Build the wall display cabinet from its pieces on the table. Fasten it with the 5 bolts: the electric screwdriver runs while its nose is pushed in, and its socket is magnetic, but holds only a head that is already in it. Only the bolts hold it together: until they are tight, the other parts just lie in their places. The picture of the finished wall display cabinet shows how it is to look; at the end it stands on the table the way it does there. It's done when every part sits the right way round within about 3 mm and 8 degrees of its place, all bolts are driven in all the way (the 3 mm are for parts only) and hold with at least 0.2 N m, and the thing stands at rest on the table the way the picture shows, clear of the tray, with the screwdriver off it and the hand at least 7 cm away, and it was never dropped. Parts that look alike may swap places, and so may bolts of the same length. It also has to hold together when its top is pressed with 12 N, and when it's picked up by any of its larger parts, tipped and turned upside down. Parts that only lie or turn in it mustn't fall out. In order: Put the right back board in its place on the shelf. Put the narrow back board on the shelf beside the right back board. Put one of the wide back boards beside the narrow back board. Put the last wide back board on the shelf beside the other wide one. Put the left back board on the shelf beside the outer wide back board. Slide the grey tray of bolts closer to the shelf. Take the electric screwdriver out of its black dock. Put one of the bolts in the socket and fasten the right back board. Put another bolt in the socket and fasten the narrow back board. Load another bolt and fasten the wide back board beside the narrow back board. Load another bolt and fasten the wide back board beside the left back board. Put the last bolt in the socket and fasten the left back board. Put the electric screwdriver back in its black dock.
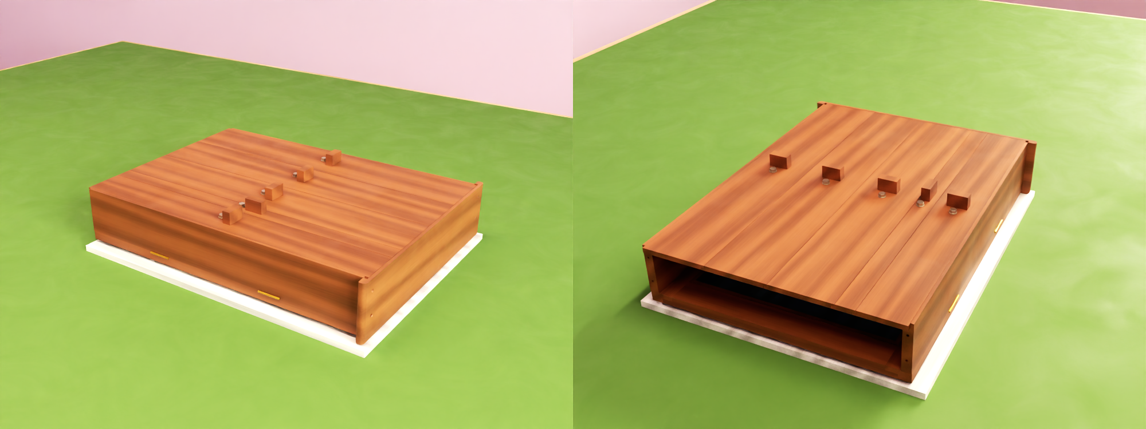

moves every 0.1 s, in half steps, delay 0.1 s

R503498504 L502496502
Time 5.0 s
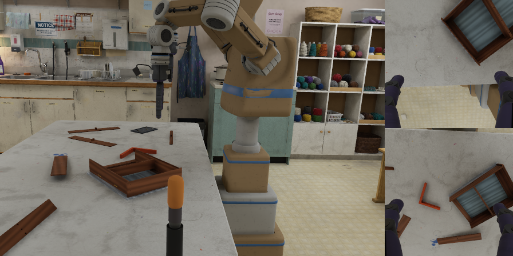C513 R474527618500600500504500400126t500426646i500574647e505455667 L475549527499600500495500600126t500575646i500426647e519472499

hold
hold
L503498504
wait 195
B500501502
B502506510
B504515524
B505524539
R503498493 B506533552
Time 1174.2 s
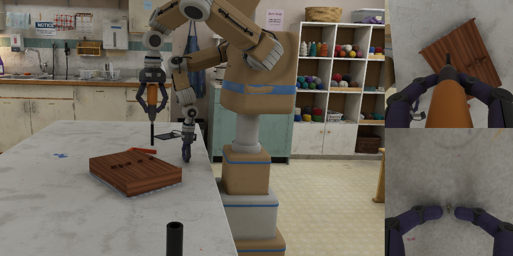C513 R496624626493600498479500598014t500484630i500515631e483521664 L464552548499600502403500477023t500519645i500479645e504465509

R502504502i500495500
Rt500503500i500495500
Rt500503500
Ri500496501
Rt500503501i500496501
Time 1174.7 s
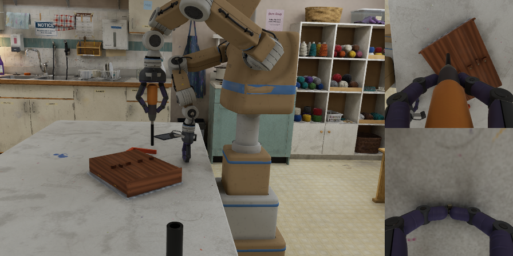C513 R496624626493600498479500598001t500491629i500508630e483521664 L464552548499600502403500477023t500519645i500479645e504465509

Rt500503501i500496501
Rt500503501
Rt500502498i500495497
Rt500501498
Rt500502498i500494497
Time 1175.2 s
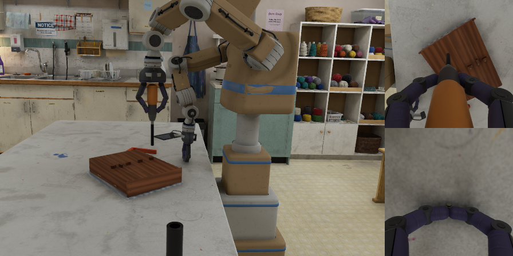C513 R496624626493600498479500598000t500492629i500506630e483521664 L464552548499600502403500477023t500519645i500479645e504465509

hold
Rt500503499
Rt500504498i500493497
hold
Rt500505498i500492496
Ri500491496
Rt500506497i500490495
hold
Ri500489494
R502500500t500507496i500488493
R502496500i500487493
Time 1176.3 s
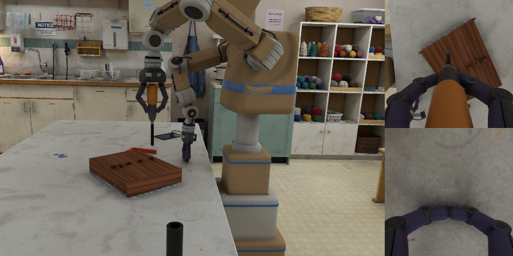C513 R496624626493600498479500598000t500492629i500506630e483521664 L464552548499600502403500477023t500519645i500479645e504465509

R502492500t500508495i500486492
R502488500i500487492
R502482502t500507496i500489493
R500474502t500505497i500492495
R500470502t500502499i500495498
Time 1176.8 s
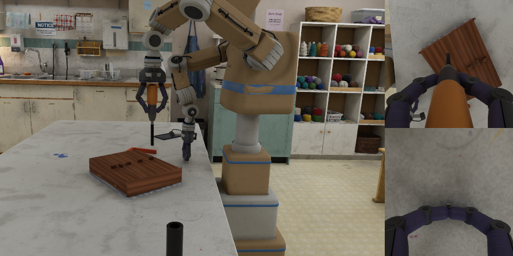C513 R496622625493600498479500598000t500493629i500505630e483520664 L464552548499600502403500477023t500519645i500479645e504465509

R502468502
R502474502i500495497
Rt500504497
Ri500494495
Ri500493495
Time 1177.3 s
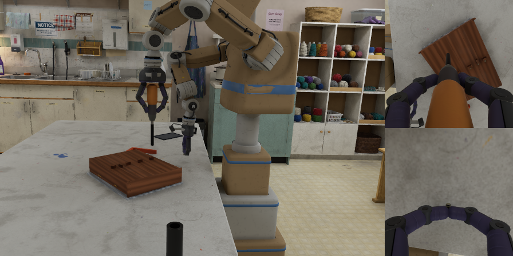C513 R496616625493600498479500598000t500492630i500505631e481515664 L464552548499600502403500477023t500519645i500479645e504465509

Rt500505497i500492495
hold
hold
hold
hold
hold
hold
hold
hold
hold
hold
hold
hold
hold
hold
hold
hold
hold
Rt500504497
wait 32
R503488504
R500456510
R497428523
R487420536
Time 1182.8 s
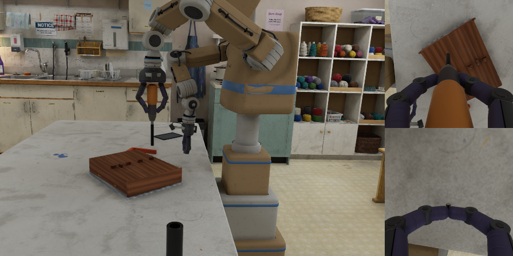C513 R496613626493600498479500598000t500492630i500505630e481512665 L464552548499600502403500477023t500519645i500479645e504465509

R479422550
R477426558
R479436558
R487462536
hold
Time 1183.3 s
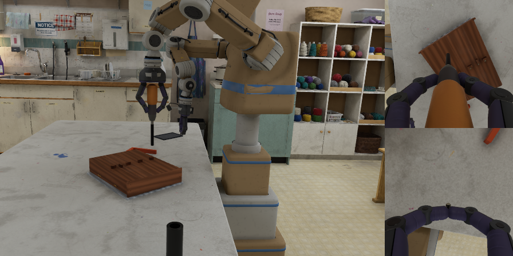C513 R491594638493600498479501598000t500492630i500505630e479496680 L464552548499600502403500477023t500519645i500479645e504465509

R502496502
Rt500504498
hold
hold
hold
hold
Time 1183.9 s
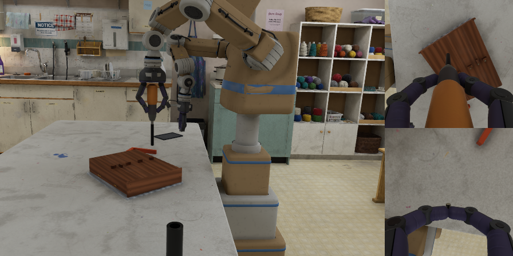C513 R490592640493600498479500598000t500492630i500505631e479495682 L464552548499600502403500477023t500519645i500479645e504465509

B501494493
B501480479
B502465463
B503456454
B503454452
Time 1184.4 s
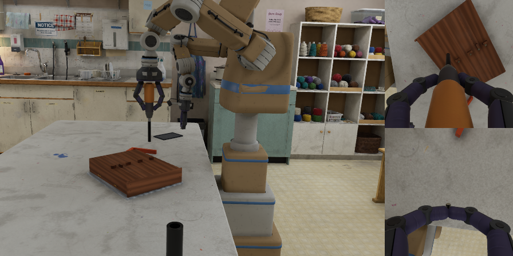C513 R492592655493600499487500599000t500492630i500505631e482495695 L459552566499600502401500484023t500519645i500479645e497465521

B502461459
B501475473
hold
hold
hold
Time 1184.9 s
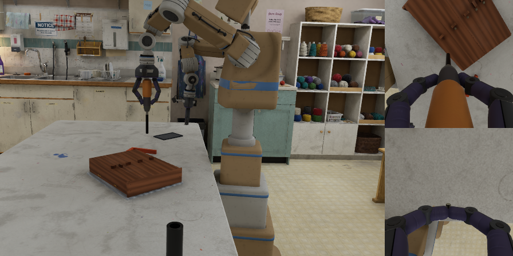C513 R496592676493600499497501600000t500492630i500505631e491495719 L454552590499600502400500494023t500519645i500479645e486465544

hold
hold
hold
hold
hold
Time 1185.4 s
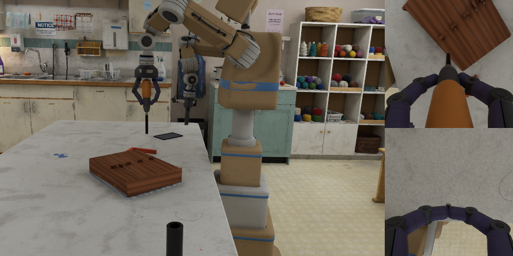C513 R495592676493600499497500600000t500492630i500505631e491495719 L454552590500600502400500494023t500519645i500479645e486465545

R502498500
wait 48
Ri500492494
hold
hold
hold
hold
hold
hold
hold
hold
hold
hold
hold
hold
hold
hold
R502496500500502500500 L505492503
R498496498500508500500 L506484511
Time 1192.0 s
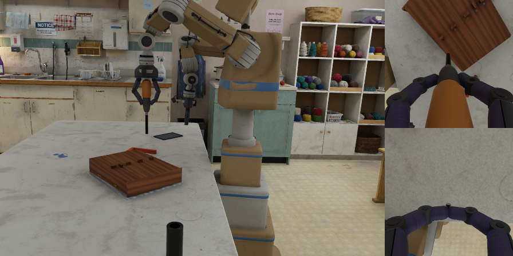C513 R495592676493600500497500600000t500492630i500505630e491495719 L454552590500600502400500494023t500519645i500479645e486465545

R491498497500516500500 L510474523
R489498496500526500500 L516468540
R487498496500534500500 L525466555
R490496498500538500500 L529474568
R490496498500540502500 L527486573
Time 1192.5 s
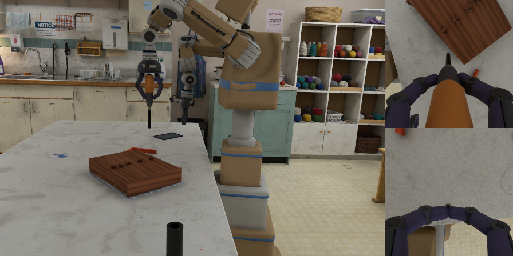C513 R493592674493600501515500599000t500492630i500505630e491495718 L456546598499600502400500494023t500519645i500479645e486462550

R489498496500540502500 L526492575
R489498494500540500500 L525494573
R489498496500542500500 L527500571
R489496496500542502500 L528506562
R489496496500542502500 L522510549
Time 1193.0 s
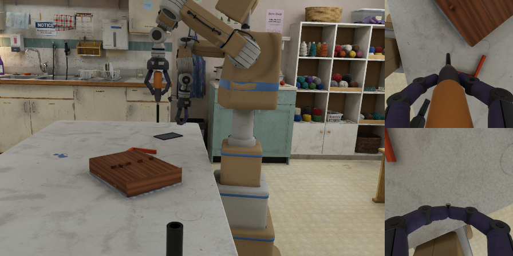C513 R489592672494600503550500587000t500492630i500505630e491497716 L463545617500600502400500494023t500519645i500480645e485461565

R489496494500540500500 L515516532
R489496494500540500500 L509524519
R489496494500540500500 L503524508e494512511
R489496494500542500500 L502514502
R489496494500542500500
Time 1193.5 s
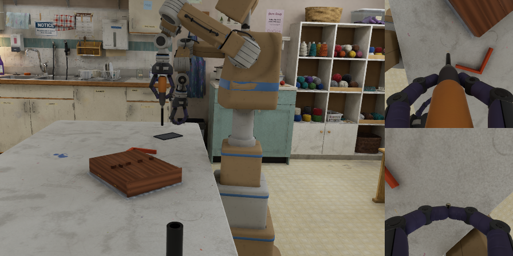C513 R485592671495600505576500565000t500492630i500505630e490498714 L466551625500600502400500494023t500519645i500480645e484465573

R487496494500540502500e498492486
R487496496500540502500e499482482
R487494496500542500500
R487496496500542500500
R490498498500540500500
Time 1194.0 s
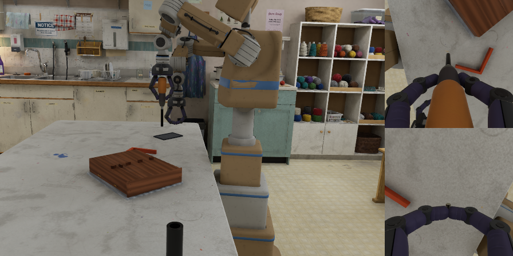C513 R481591669497600507595501532000t500492630i500505630e490496710 L466552625500600502400500494023t500519645i500480645e483464573

R490494498500540502500t500502499i500495496
R491494495500540500500e500490488
R493496493500540500500
R491496493500540500500
R491494493500542500500
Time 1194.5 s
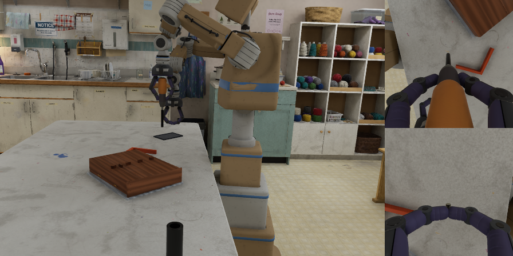C513 R477591668500600507600500491000t500492630i500505630e490496708 L466552625500600502400500494023t500519645i500480645e484466572

R495498493500540500500e498504490
R496498490500540500500e500494484
R498496488500540502500
R500496486500542502500e500500486
R500498486500540500500
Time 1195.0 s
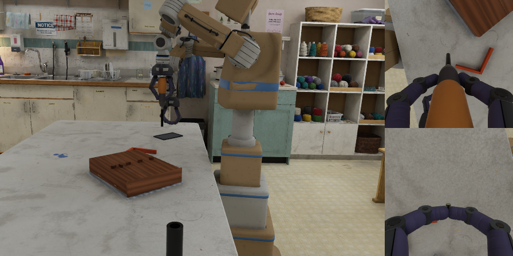C513 R474590665503600507589501455000t500492630i500505630e489496705 L466552625500600502400500494023t500519645i500480645e484465573

R500496486500540500500
R500496486500540500500e500504490
R500498488500540500500e500496488 Le498498500
R502496488500540500500
R502494486500542500500
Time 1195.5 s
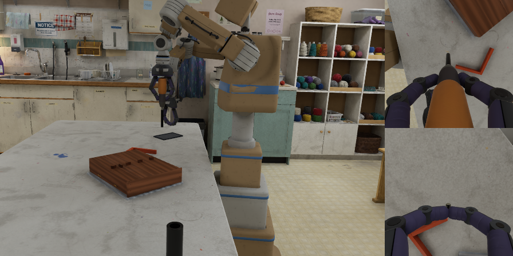C513 R472591662505600505566501425000t500492630i500505630e489497702 L466552625500600502400500494023t500519645i500480645e484466572

R502500486500542500500
R500496488498540500500e501504492
R500496488500540500500e500494490
R500496488500540500500
R502498486500540498500
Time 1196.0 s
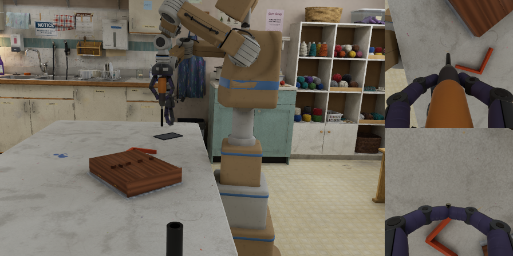C513 R471590659507600503533501406000t500492630i500505630e489497700 L466552625500600502400500494023t500519645i500480645e484464573

R500494486501540494500
R500498486500538490500
R500498486500536488500e502506475
R500498486499534482500
R498496488497534480500e505506467
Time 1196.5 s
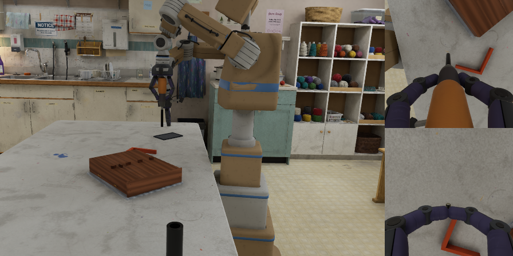C513 R471590656514599500498500400000t500492630i500505630e490500696 L466552625500600502400500494023t500519645i500480645e484465573

R498496490496532476500 Le500508500
R498496490494532477500e505518469
R502498490492532477500
R500494490492532477500t500503499i500494496e506514473
R502500490490532477500i500493495
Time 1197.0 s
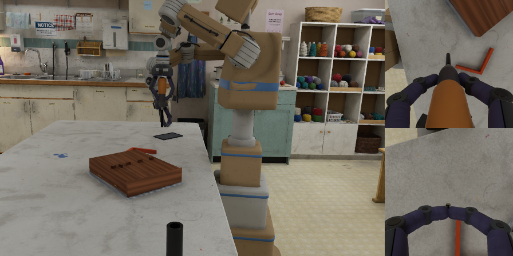C513 R469590653533594489468500405000t500492630i500505630e491504689 L466552625500600502400500494023t500519645i500480645e484465572

R502498490488532478500t500504498i500492494
R502498490486532478500e503526495
R502498490487532480500
R503500491487532480500e498522525
R503500491485532480500
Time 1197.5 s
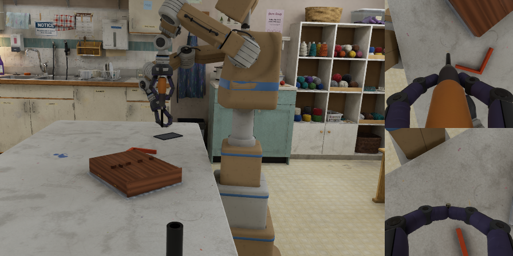C513 R469591650546583468442501419000t500493630i500505630e492509687 L466552625500600502400500494023t500519645i500480645e483465572

R503498491481532483500
R502498490479534483500
R503500491481532485500
R505498491479532485500
R507498491477532485500
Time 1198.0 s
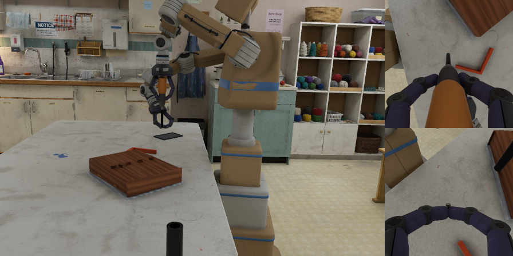C513 R469592647545568443421501439000t500493630i500505630e491517696 L466552625500600502400500494023t500519645i500480645e484465572

R507498491478532487500
R506498489476532490500
R506498489476532490500
R506498489476532491500
R506496489475532494500
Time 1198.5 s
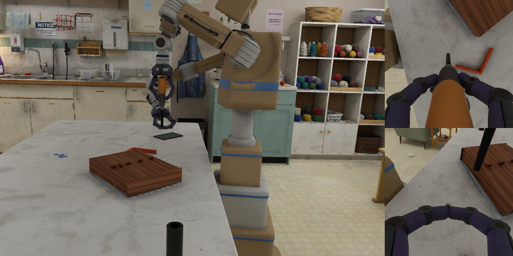C513 R470593644532550419407501464000t500493630i500505630e496530712 L466552625500600502400500494023t500519645i500480645e484465572

R506496489473534494500
R506498489473534494500
R504498489473532496500
R504498487474532500500
R506498485474534500500
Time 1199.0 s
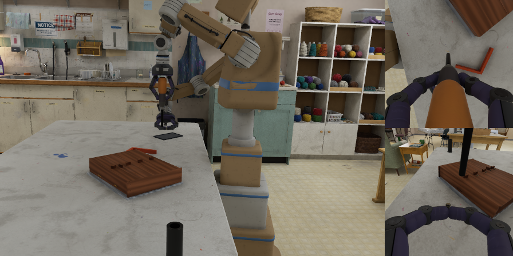C513 R470593641508529404400502492000t500493630i500505630e512549725 L466552625500600502400500494023t500519645i500480645e484465572

R505498483474534502500
R505498481474532504500e568548494
R502498475476528504500
R499498470480522503500
R494496462486516502500
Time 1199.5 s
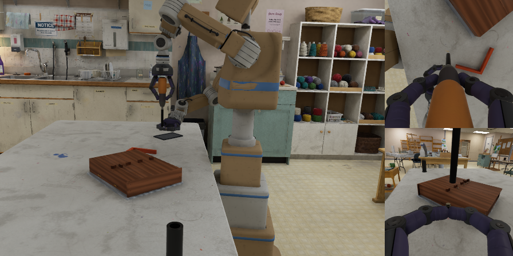C513 R471594637480507402402502520000t500493630i500505630e531563725 L466552625500600502400500494023t500519645i500480645e484465572

R493498453494510501500
R493498453
R494498462
R495498479
hold
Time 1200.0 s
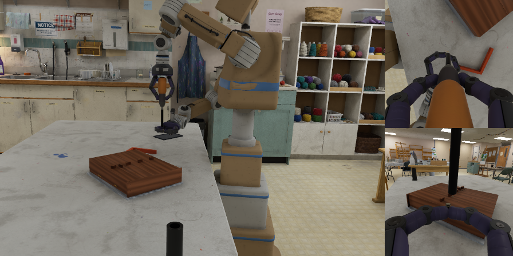C513 R469594627472501404404502528000t500493630i500505630e532566716 L466552625500600502400500494023t500519645i500480645e484465573

hold
hold
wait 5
R501496496
R499496492
hold
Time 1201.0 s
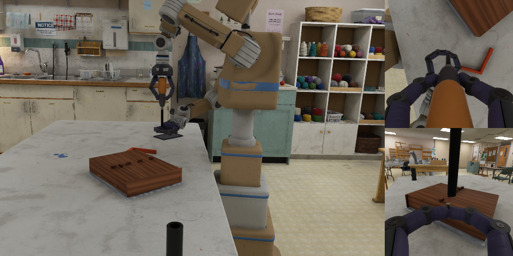C513 R468594625472501404404502528000t500493630i500505630e532566715 L466552625500600502400500494023t500519645i500480645e484465573

R501498496
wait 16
Ri500492495
hold
hold
hold
hold
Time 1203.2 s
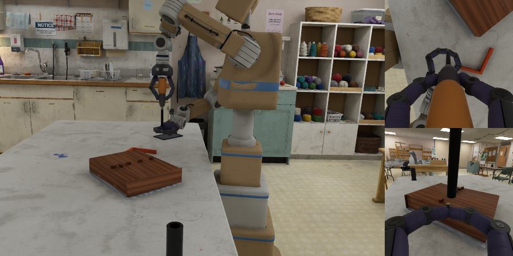C513 R467594624472501404404502528000t500493630i500505630e531566715 L466552625500600502400500494023t500519645i500480645e484465573

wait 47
R502496500
R500494502
R501492506
R501490508
R501490508
R501488508
R501488506
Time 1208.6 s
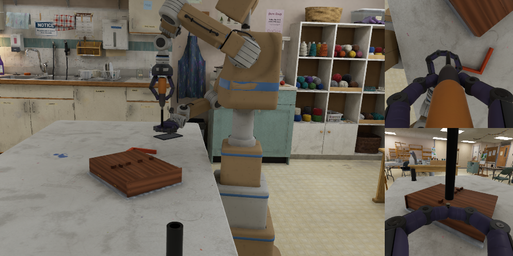C513 R467592625472501404404502528000t500493630i500505630e531566716 L466552625500600502400500494023t500519645i500480645e484465573

R503490504
R502492500498500500500
R502492500
R502492498
R504492497
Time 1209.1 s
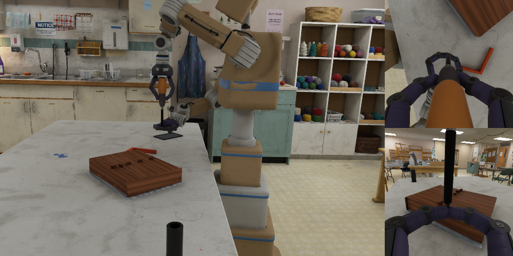C513 R467591627472500404404502528000t500493630i500505630e532566717 L466552625500600502400500494023t500519645i500480645e484465573

hold
R502494500
R502494500
hold
hold
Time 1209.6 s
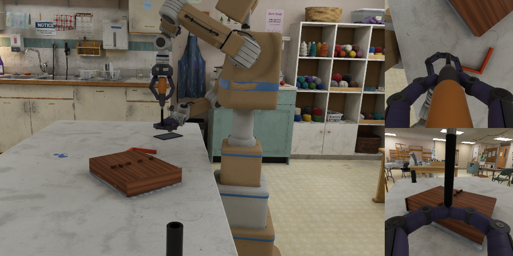C513 R467590626472500404404502528000t500493630i500505630e532566717 L466552625500600502400500494023t500519645i500480645e484465573

hold
hold
hold
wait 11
L504496497500512500500
L504494497500542500500
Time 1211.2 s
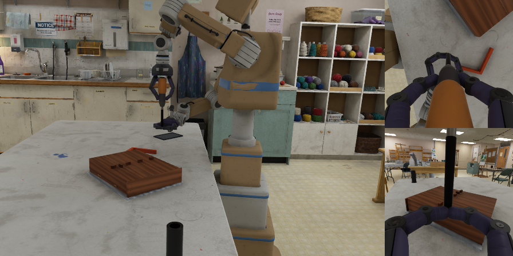C513 R467590626472500404404502528000t500493630i500505630e532566717 L466552625500600502400500495023t500519645i500480645e484465573

L502494498500570500500
L502496500500580500500
Rt500503498i500494496 L502496502500582500500
Ri500496498 L502494500502582500500e511484508
R502498500t500503499i500495498 L502492500502580500500
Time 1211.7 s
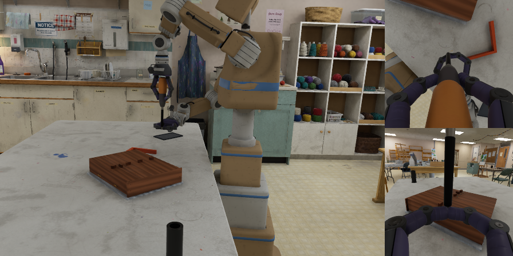C513 R467590626472500404404502528000t500493629i500504629e532566717 L467552626501600502417500556023t500519645i500480645e485463573

Rt500504498i500495497 L504494499500580502500
Ri500494497 L502496502500582502500
Rt500505497i500493496 L502496502500582500500
L502494502500582500500
R502496500 L502496500500582500500
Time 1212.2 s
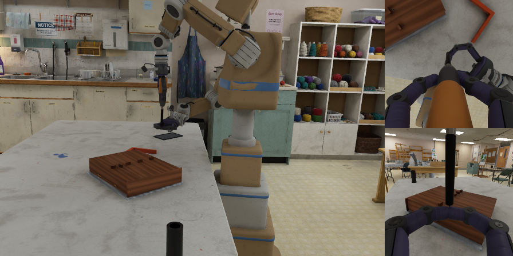C513 R467590626472500404404502528000t500494629i500504630e532566717 L468552626502600501477499597023t500519645i500480645e488459576

L502496498502582500500
L504496497502580500500
L504496499500556500500
L502496500500496500500
Rt500503499i500496498 L502496500500440500500e493508493
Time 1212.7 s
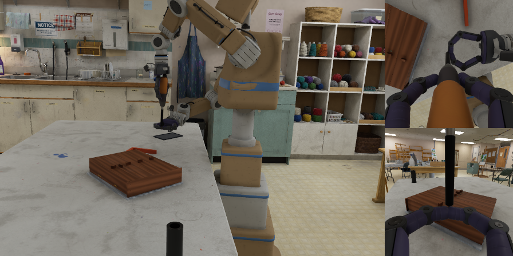C513 R467590626472500404404502528000t500494629i500504630e532566717 L468552625503600500536499593023t500519645i500480645e491456579

Rt500503498i500495497 L501496496502416500500
Rt500504498i500494497 L501496496500426500500
Ri500493496 L504496497500460500500
R504498499t500505497 L504498499
hold
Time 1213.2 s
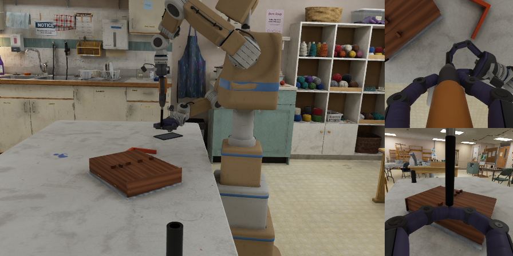C513 R467590626472500404404502528000t500494630i500504630e532566717 L468552625502600502484499599023t500519645i500480645e489458576

R502496500
hold
R502498500
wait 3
Rt500504497
R502496498t500503498i500494497
R502494500i500495497
Rt500502499i500496498
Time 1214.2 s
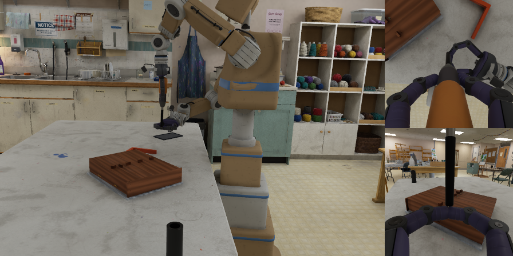C513 R467590626472500404404502528000t500494630i500504630e532566717 L468552625503600501484499599023t500519645i500480645e488459576

hold
R504500499i500497498
R504502499
R502504500
R502506500
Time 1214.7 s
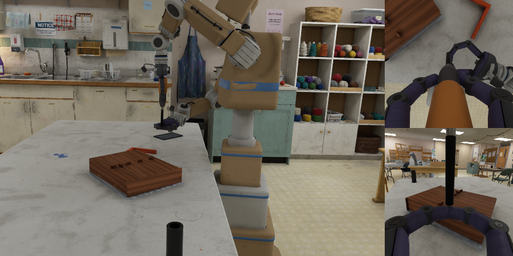C513 R467590627472500404404502528000t500494630i500504630e532566717 L468552625503600501484499599023t500519645i500480645e488459576

R502510500
R502514498i500497499
R502514498
R502514500
R502508500t500502499
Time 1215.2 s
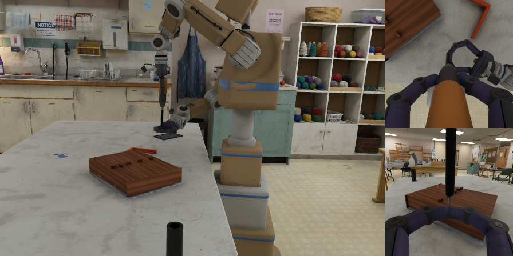C513 R467594627472500404404502528000t500494630i500504630e531566716 L468552625503600501484499599023t500519645i500480645e488459576

R502502500
hold
hold
hold
hold
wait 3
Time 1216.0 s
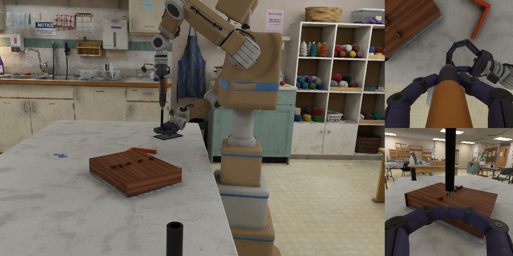C513 R467595627472500404404502528000t500494630i500504630e531566716 L468552625503600502484499599023t500519645i500480645e488459576

hold
hold
hold
hold
hold
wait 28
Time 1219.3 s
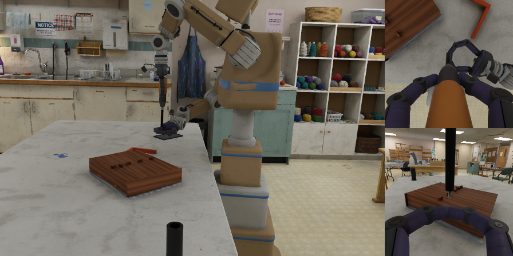C513 R467595627472500404404502528000t500494630i500504630e531566716 L468552625503600501484499599023t500519645i500480645e488459576

hold
hold
hold
hold
hold
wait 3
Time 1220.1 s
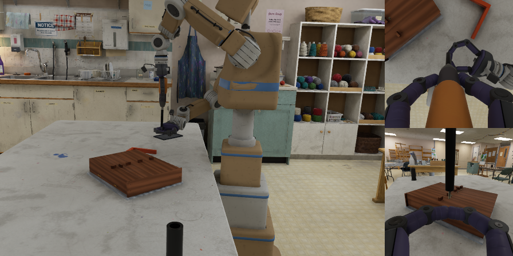C513 R467595627472500404404502528000t500494630i500504630e531566716 L468552625503600501484499599023t500519645i500480645e488459576

hold
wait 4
R505498505
R506498515 L502492500
R511498531502500502500 L504490499
R515496544504498501500 L504488499
